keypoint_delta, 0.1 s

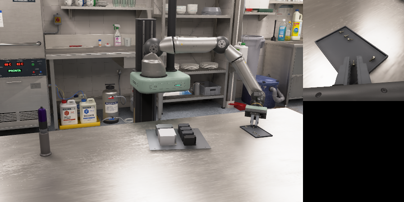R 545 577 1519, -32 47 -82, -93 1 36, 11. Base. Camera 595, 0 29 96, 100 -2 0

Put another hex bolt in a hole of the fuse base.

R500502500489500504510500496 B500500500
